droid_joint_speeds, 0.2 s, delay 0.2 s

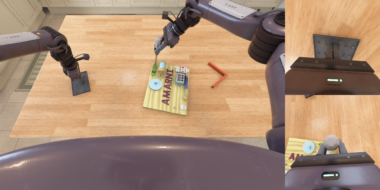R joints 91 19 -108 46 -54 44 40, 659 -77 147, 0 60 -80, 100 0 0, 34. L joints 92 44 -124 71 -59 11 -129, 545 355 15, 0 0 -100, -93 -36 0, 2. Torso joints 700. Base. Head 0 62. Camera 120 1 632, 47 0 -88, 0 -100 0

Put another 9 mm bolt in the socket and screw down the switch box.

[0.00, -0.01, -0.01, -0.03, 0.00, 0.02, -0.01, 0.78, 0.12, 0.04, 0.02, 0.10, -0.11, 0.00, 0.02, 1.00, 0.000, 0.000, 0.000, 0.00, 0.00, 0.00]
